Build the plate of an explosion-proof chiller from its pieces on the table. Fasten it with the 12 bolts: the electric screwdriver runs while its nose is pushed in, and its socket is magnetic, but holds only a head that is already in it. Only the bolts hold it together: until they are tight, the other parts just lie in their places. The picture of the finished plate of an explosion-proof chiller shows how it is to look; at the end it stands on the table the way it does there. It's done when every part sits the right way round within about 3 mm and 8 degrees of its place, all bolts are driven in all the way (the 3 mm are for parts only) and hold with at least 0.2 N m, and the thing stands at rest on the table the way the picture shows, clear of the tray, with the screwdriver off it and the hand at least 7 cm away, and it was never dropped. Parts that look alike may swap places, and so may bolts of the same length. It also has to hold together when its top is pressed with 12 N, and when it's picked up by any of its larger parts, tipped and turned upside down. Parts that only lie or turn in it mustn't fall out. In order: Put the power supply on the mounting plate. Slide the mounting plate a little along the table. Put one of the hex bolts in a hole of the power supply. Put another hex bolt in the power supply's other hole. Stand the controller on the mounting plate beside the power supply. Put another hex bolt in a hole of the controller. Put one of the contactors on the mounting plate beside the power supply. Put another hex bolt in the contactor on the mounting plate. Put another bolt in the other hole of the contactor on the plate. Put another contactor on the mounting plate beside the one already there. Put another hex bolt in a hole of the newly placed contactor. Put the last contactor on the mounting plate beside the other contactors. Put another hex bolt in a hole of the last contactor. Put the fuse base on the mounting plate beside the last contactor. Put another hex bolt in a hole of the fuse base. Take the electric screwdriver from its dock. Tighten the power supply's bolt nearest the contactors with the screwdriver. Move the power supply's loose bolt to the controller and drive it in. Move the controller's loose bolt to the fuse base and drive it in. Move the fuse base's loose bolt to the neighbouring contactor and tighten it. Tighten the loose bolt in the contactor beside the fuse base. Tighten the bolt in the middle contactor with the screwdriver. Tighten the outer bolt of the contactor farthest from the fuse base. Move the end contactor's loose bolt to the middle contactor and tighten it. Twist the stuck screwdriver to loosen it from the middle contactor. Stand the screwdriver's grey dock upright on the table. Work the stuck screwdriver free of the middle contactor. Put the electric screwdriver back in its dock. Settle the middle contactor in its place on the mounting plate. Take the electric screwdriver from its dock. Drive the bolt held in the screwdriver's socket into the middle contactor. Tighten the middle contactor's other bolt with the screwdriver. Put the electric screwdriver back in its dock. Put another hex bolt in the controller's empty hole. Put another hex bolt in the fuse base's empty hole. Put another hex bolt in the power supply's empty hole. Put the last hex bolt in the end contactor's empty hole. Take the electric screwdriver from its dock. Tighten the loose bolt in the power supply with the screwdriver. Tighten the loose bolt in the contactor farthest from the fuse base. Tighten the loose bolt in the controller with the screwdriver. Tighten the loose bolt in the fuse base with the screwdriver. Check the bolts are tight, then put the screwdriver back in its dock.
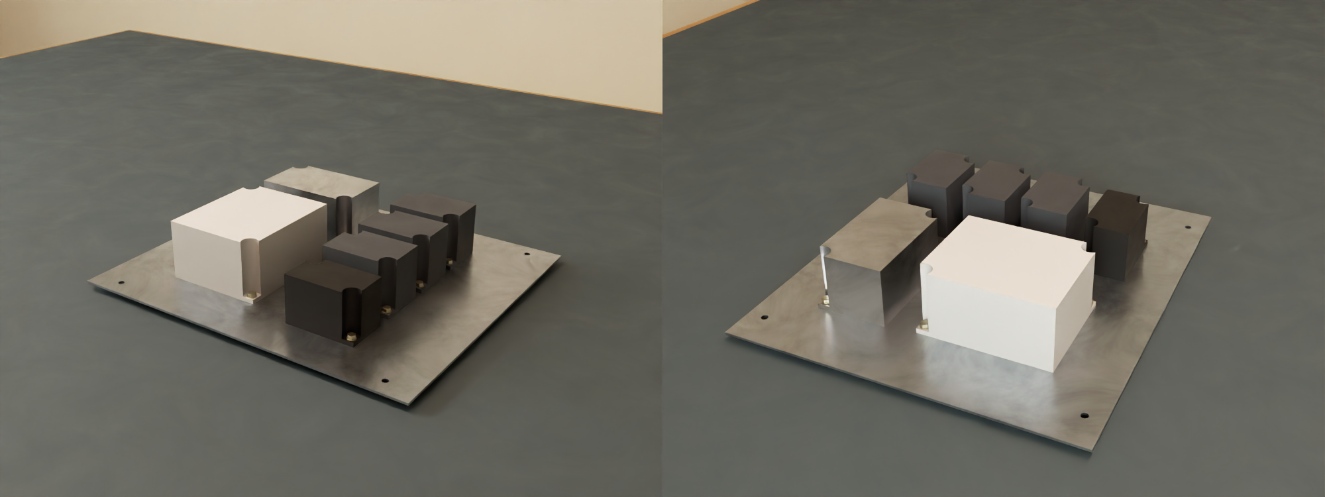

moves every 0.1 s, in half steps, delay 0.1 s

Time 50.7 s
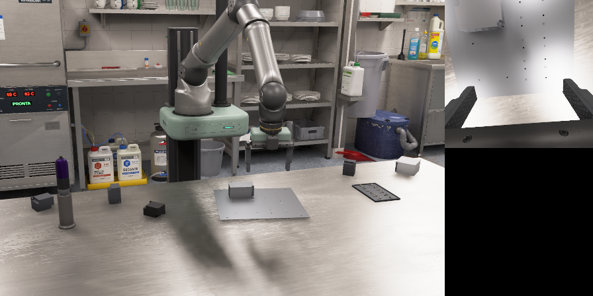C517 R537615575500599514599498511110e517501632

R483436554513500502500
R487454537510500502500
R492472522507500502500
hold
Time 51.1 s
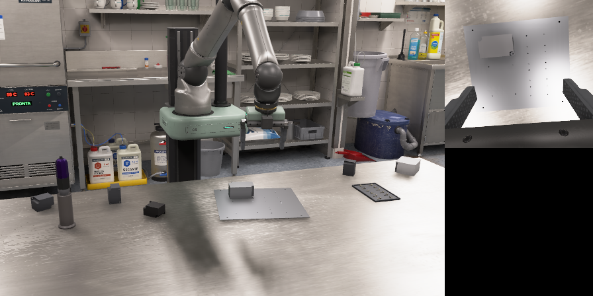C517 R534603585499598521599499511110e512491640

hold
R500500500
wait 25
R503500500
R514502504502504499500
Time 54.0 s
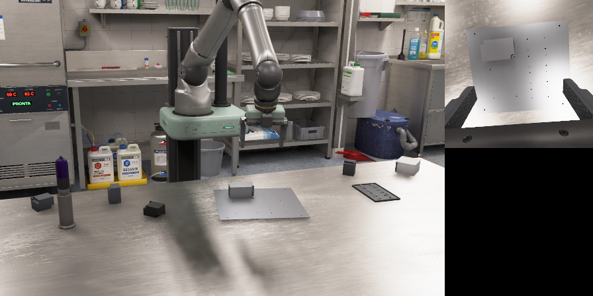C517 R534602585498597522599499511110e512490641

R531506508502512499500
R553512516502520499500e528510508
R572514523503528500500
R584518528503534500500
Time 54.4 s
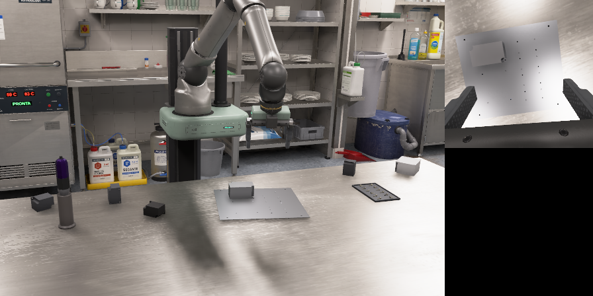C517 R540604587501597523600498502110e515491641

R591520530503538500500
R594520531503540500500
R597520528502540499500
R597520528503540497500
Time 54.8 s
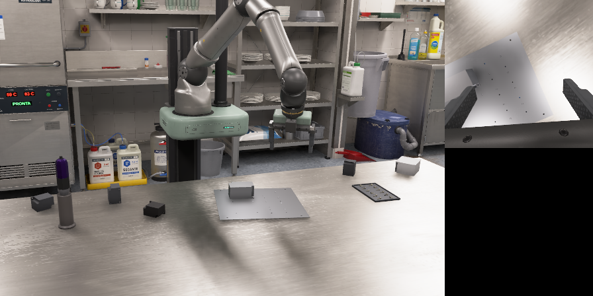C517 R560608593507597524597499474110e524496644

R597522528503540497500
R597522531503540497500
R600520531502538496500
R600520531502538496500
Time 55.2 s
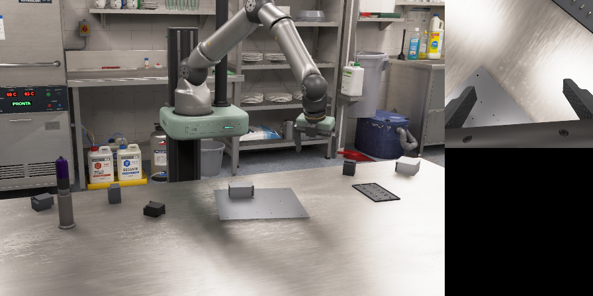C517 R581613599516596523584499445110e532501647

R597522528502540499500
R599520527502540499500e546534529
R597520525502540496500
R593518526502540496500
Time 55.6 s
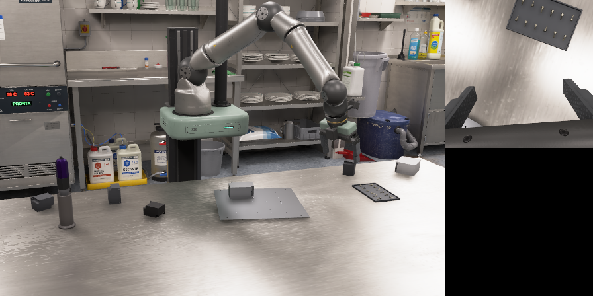C517 R603617605523596518563499423110e542508652

R589518527500538497500
R585518523500534497500
R574518519500530497500
R552514511500522497500
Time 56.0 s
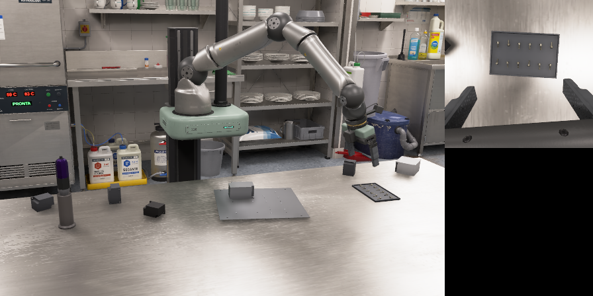C517 R622622611529595511538499408110e551517659

R531508508500514497500
R513502502499506498500
R504500499
hold
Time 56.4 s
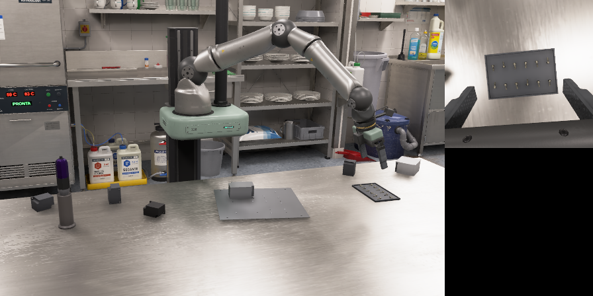C517 R630624613532595508527499404110e554521661

hold
hold
hold
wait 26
R500494500500500497460
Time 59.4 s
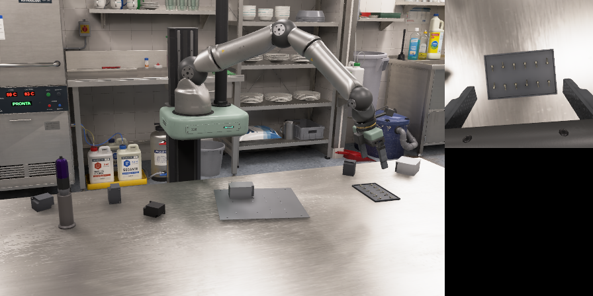C517 R630624613532594507527498404110e554521661

R500482500502502490460
R500462497504502481460e476464487
R500440494508504467460
R502438493510504460470
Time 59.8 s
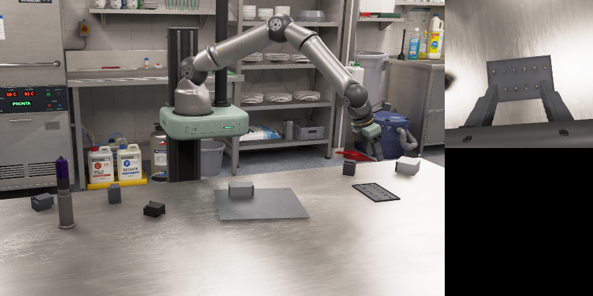C517 R630618612543590509526498403037e551517660

R501460492511504457500
R501500492509504461500
R499546493508504467500e468530422
R497582497507504471500
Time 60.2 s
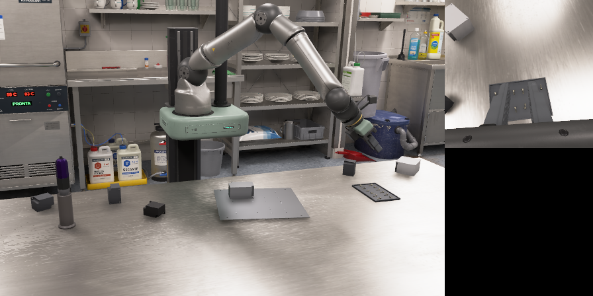C517 R630613611568572513522497402022e539509646

R497598497505504472500
R498598494505502475500e501594439
R499590493505502478500
R499576496503502479500
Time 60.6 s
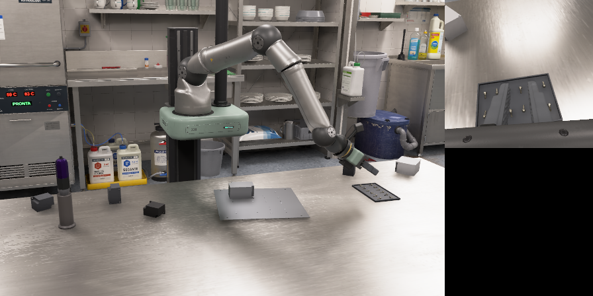C517 R630634610581557514519498402022e536525631

R499552496503502485500
R499532498501502492500
R500512500500500497500
hold
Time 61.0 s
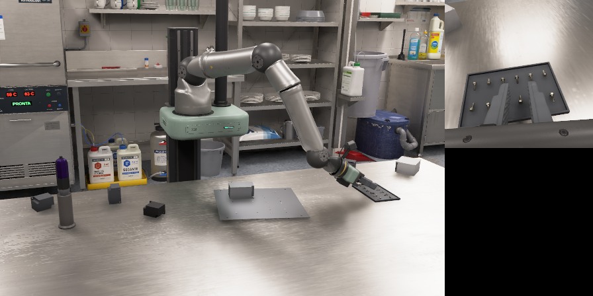C517 R630645609586549514517497402022e537539625

hold
R498502501
hold
R500500500
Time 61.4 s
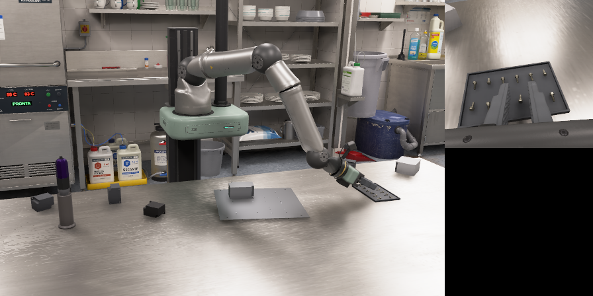C517 R630645609586549514518498402022e537540625

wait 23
R500502500500500500488
R500504500
R502508499
R502512499500502500500
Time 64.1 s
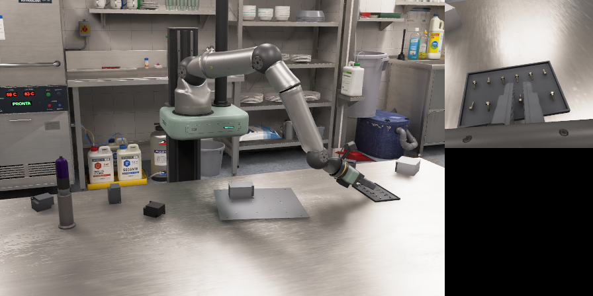C517 R630645609586549514518498402010e537540625

R503516500
R503516500500502500500
R503514500
R501512502
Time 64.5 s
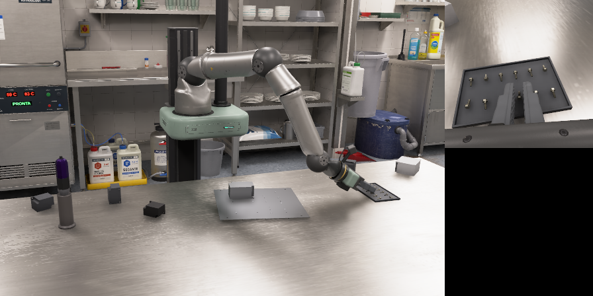C517 R630648609586549513517498401010e537543625

R500510500
R500506500
R500504500
hold
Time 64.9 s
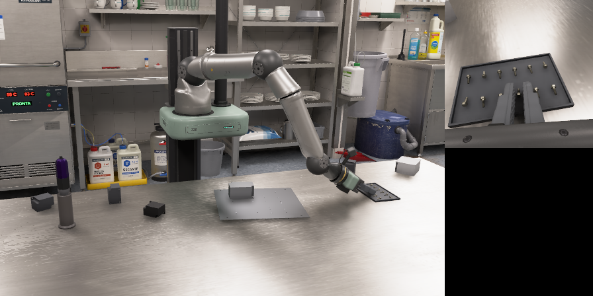C517 R631650609587548513516498401010e538545624

R499504498500500500490
hold
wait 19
R500502500
R498494501
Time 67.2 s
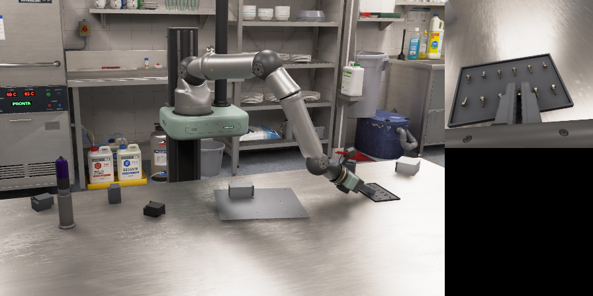C517 R631650609587548513516498401006e537545624

R490480498500502506500
R478464492499502511500
R461454488497502521500
R443446485496504529500e485400529
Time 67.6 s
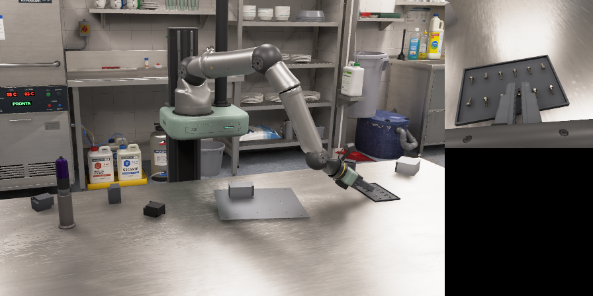C517 R628645609585552512515498401006e536538625

R428442483494506536500
R421444483495504541500
R416446484498504544500
R412446483496506545500
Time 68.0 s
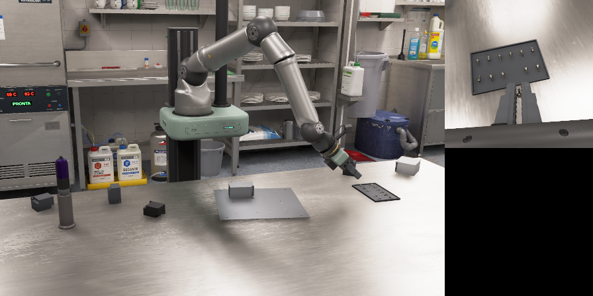C517 R613633605569572507513498401006e532516632

R412444480495506544500e515428589
R413444477496506545500
R413452477497510547500
R410466477497514547500
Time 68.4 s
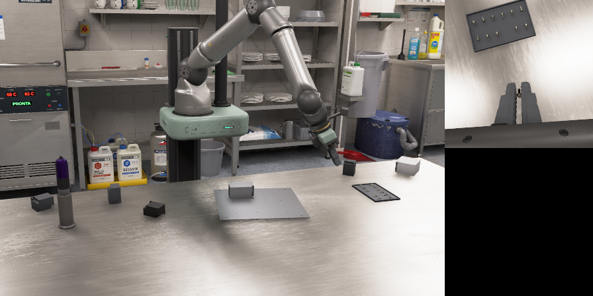C517 R593620601542591502509498400006e533500649

R408486478500520547500
R404508479503528550500
R399526480506536550500
R398538481509540550500
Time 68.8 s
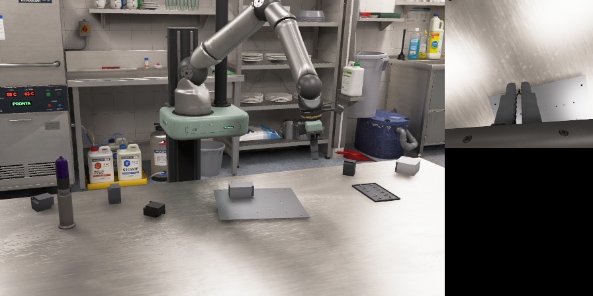C517 R572616596508600499493500400006e540500661

R398544481513540549500
R399546486517540548500
R402544489520540546500
R407544492521538543500
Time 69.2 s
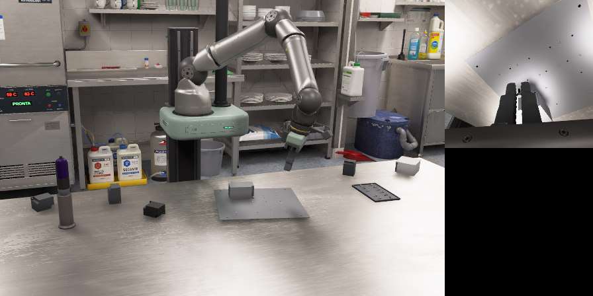C517 R547626593469594515459501409006e551520655

R420542495518532534500
R438538500517524523500
R457532505512514514500
R477524507506506508500
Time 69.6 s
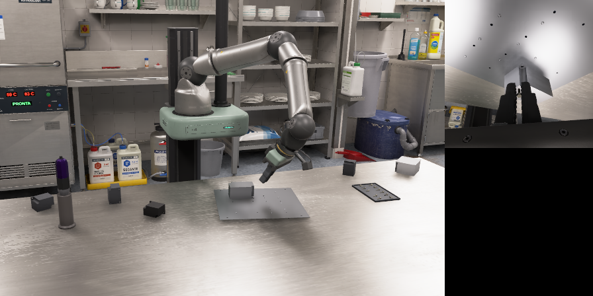C517 R531633592455583534441501420006e551532646

R491514505
hold
hold
hold
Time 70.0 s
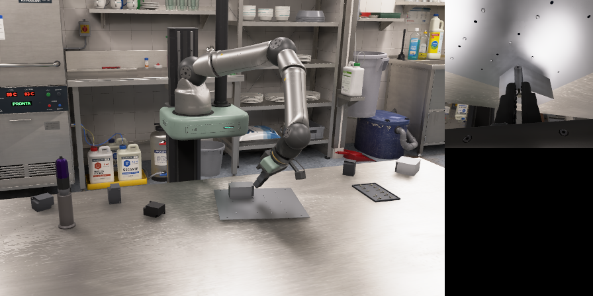C517 R528637593453580538438501421006e551536644

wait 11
R500502500
R500506500
R498514501
R497524503e506520500
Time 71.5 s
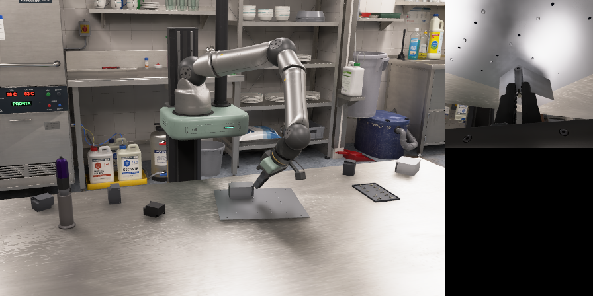C517 R528638593453580538438501421006e551536644

R497532503
R497532503
R495528504
R495520504499502498500
